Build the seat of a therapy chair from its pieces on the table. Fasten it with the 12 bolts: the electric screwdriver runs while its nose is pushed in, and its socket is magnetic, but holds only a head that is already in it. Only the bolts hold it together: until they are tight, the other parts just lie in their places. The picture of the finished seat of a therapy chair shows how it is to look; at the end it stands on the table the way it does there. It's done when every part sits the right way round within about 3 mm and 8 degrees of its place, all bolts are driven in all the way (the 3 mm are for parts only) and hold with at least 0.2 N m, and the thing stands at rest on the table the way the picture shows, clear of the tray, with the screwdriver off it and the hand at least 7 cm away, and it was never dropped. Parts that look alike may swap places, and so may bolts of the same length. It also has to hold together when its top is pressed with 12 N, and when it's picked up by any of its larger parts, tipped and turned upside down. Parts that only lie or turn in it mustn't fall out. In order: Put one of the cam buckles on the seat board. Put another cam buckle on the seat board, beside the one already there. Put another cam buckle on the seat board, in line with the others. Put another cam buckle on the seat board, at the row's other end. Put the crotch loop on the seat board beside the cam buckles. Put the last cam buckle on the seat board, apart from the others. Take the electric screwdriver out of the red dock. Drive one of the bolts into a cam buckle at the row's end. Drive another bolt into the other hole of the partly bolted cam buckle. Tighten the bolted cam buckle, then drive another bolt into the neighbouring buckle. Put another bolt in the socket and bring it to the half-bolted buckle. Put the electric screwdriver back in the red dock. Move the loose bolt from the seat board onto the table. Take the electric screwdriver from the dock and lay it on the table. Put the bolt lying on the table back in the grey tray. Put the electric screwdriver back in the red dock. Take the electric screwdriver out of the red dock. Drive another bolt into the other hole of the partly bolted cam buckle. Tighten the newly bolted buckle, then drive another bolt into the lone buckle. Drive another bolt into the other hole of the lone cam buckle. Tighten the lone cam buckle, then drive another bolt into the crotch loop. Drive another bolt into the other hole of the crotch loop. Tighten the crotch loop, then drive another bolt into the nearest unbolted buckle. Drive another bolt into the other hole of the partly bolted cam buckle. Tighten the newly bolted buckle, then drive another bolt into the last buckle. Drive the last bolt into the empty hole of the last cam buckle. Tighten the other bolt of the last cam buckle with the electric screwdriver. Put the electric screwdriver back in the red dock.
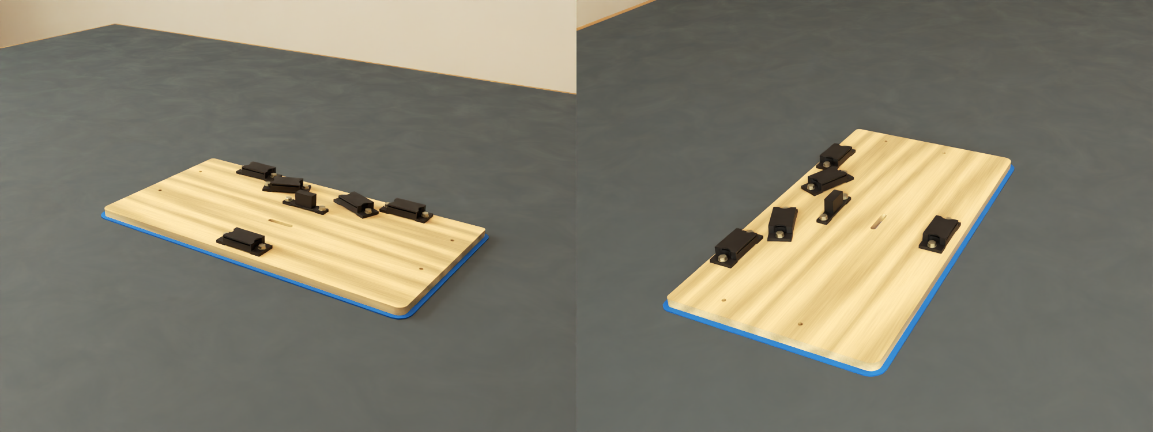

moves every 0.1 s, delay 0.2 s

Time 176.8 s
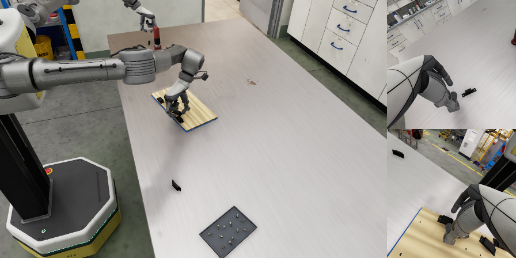C542 R486688482512598482414501449016t516528622i518573623m507547579r489543571e458606439 L431683673499598480400499501007t517466622i518432624m507453580r489456572e342613631

hold
R499498500
R499499499
hold
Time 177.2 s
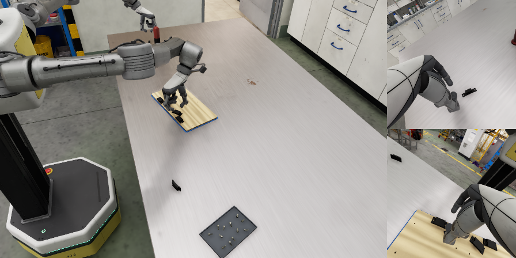C542 R484685484512598482414501449016t516528622i518573623m507547580r489543571e457606440 L431684673499598480400499501007t517466622i518432624m507453580r489456572e341614631

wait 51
R500498498
R502495493501500500500e500496499
R504489486502500501500
R507481475503500502500e500482484
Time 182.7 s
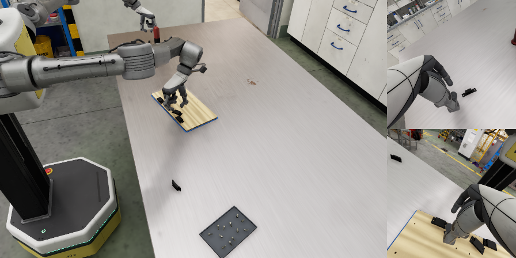C542 R485684483511598482414501449016t516528622i518573623m507547580r489543571e458604439 L431684673499598480400499501007t517466622i518432624m507453580r489456572e341614631

R509476466503500502500e499476478
R510473461504500502500
R511473458504500503500e498484467
R511476456504500503500
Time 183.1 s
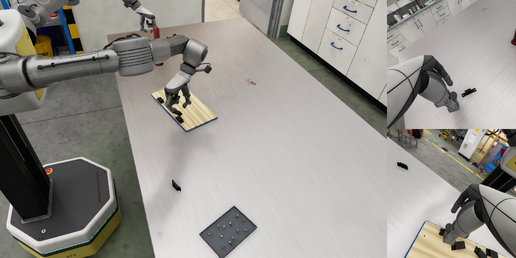C542 R488675470509599487414501449016t516528622i518573623m507547580r489543571e457595427 L431684673499598480400499501007t517466622i518432624m507453580r489456572e341615632

R510478455503500503500
R508482453503500503500e494492467
R506485452504501502500
R504487453504500502500
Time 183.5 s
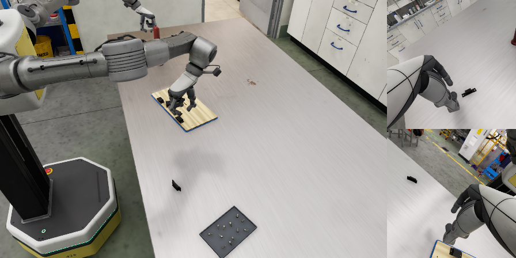C542 R493665451504600493414500448016t516528622i518573623m507547580r489543571e455589410 L431684673499598480400499501007t517466622i518432624m507453580r489456572e341615632

R503490455504500503500e492497472
R502494466503500502500
R501496479501500501500
R500498490
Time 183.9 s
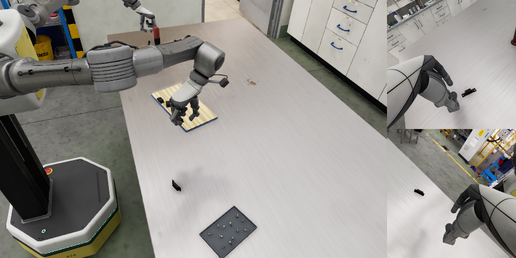C542 R495661433501600500414501449016t516528622i518573623m507547580r489543571e451587396 L431684673499598480400499501007t517466622i518432624m507453580r489456572e341615632

hold
R499499499500500500500
hold
hold
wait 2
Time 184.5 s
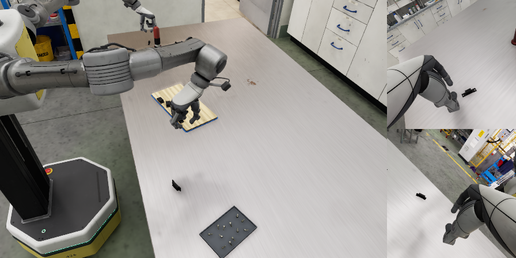C542 R495661431501600500414500449016t516528622i518573623m507547580r489543571e450587394 L431684673499598480400499501007t517466622i518432624m507453580r489456572e341615632

hold
hold
hold
hold
hold
hold
hold
R499500499
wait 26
L499501496
L500506491
L500512486500501500500
L500518482500502499500
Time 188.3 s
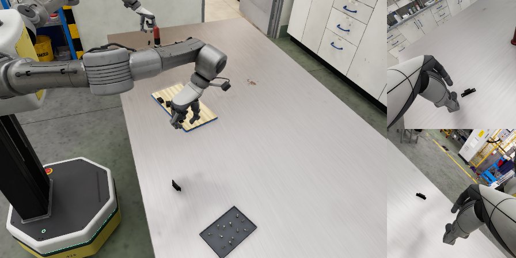C542 R495661431501600500414500449016t516528622i518573623m507547580r489543571e450587394 L431685671499598480400499501007t517466622i518432624m507453580r489456572e341615632

L500521483e501507500
L500520490
L499517496500500500500
L499512498
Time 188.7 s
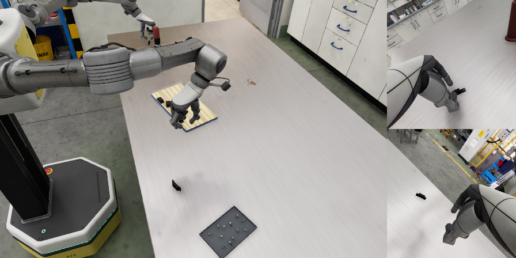C542 R495661431501600500414500449016t516528622i518573623m507547580r489543571e451586395 L432694666499598480400500502007t517466622i518432624m507453580r489456572e339617632

L499505499
hold
hold
hold
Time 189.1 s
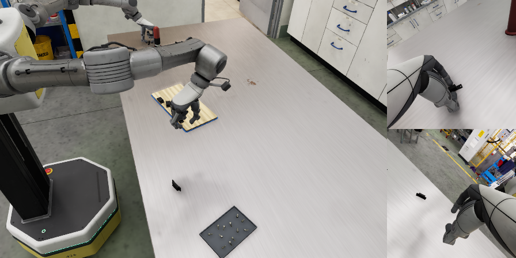C542 R495661431501600500414500449016t516528622i518573623m507547580r489543571e451586395 L431698665499598480400500503007t517466622i518432624m507453580r489456572e340620631

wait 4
Lt500498500i500502500
Lt501495500i501505500
Lt501495500i501506500
Lt501495500i501506500
Lt501495500i500506500
Lt501495500i500506500
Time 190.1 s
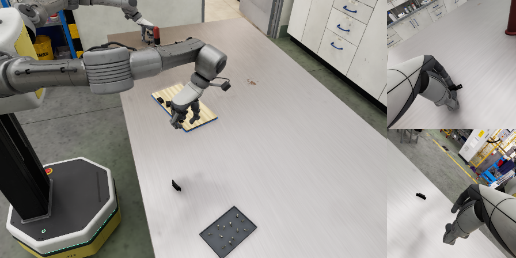C542 R495661431501600500414500449016t516528622i518573623m507547580r489543571e451586395 L432698665499598480400500503001t518462622i519437624m507453580r489456572e340620631

Lt500498499i500503498
Lt500494497i501506496m500500497r500500498
Lt501490496i502509494r500500497
Lt501490496i502509495m500500496
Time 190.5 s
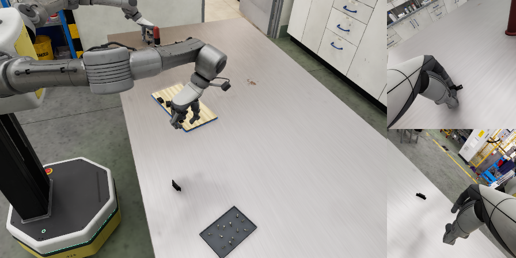C542 R495661431501600500414500449016t516528622i518573623m507547580r489543571e451586395 L432698665499598480400500503000t518460623i519440625m507453580r489456572e340620631

Lt501490496i502509495m500500497r500500497
Lt501490496m500500497r500500497
Lt501490497m500500497r500500497
Lt501490497i501509496m500500497r500499497
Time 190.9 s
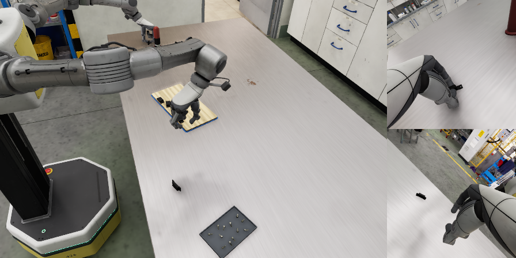C542 R495661431501600500414500449016t516528622i518573623m507547580r489543571e451586395 L431698665499598480400500503000t518459622i520440623m507453576r489456568e340620631

Lt501490496m500500497r500499497
Lt501490496m500500497r500499497
Lt501490496m500500497r500499497
Lt501490496m500500497r500499497
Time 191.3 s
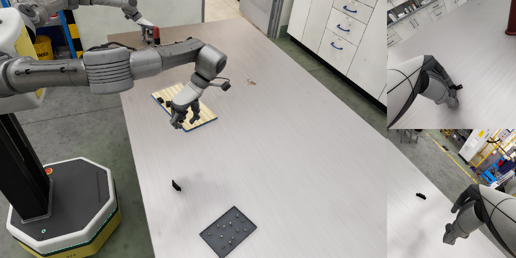C542 R495661431501600500414500449016t516528622i518573623m507547580r489543571e451586395 L431698665499598480400500503000t518459622i519440624m507452572r489455564e340620631

Lt501490496m500499497r500499498
Lt501490496r500499499
Lt501490496
Lt501490496
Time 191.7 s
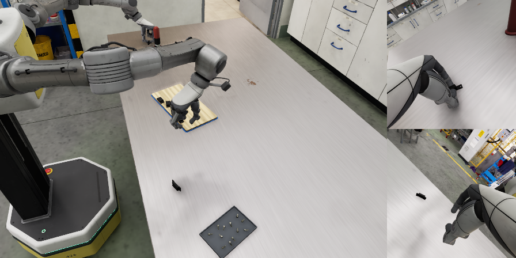C542 R495661431501600500414500449016t516528622i518573623m507547580r489543571e451586395 L432698665499598480400500503000t518459622i519440624m507452568r489454561e340620631

Lt501490496
L499496498t501490496
L499492498t501490496
L499487493t501490496
L498483484500499500500t501490496
L497482470500497500500t501490496
